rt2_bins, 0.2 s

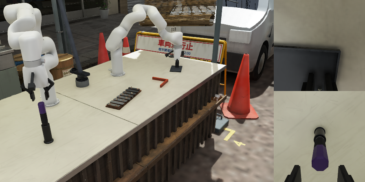R 435 -587 257, 0 0 -100, -68 -73 0, 54. L 379 755 28, 0 0 -100, -49 87 0, 15. Camera 1492 -1143 757, -58 70 -41, 78 63 -3

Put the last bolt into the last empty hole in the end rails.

0 128 128 128 128 128 128 101 128 128 128 128 128 128 255
